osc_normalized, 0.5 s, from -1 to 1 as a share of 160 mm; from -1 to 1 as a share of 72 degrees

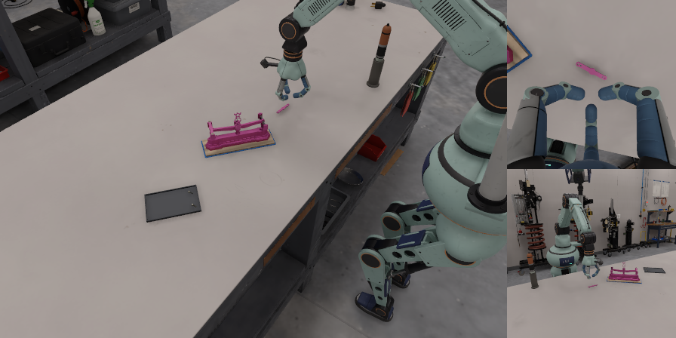R 539 20 61, 0 0 -100, -11 -99 0, 23, tips 0 -19 133, 17 10 133, -17 9 133. Base. Camera -11 951 836, 42 -55 -73, -80 -60 -1

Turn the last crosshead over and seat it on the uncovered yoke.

[0.037, 0.062, -0.083, 0.000, 0.000, 0.000, 0.68, 0.000, 0.000, 0.000, 0.000, 0.000, 0.000, 0.000, 0.000, 0.000, 0.000, 0.000, 0.000]
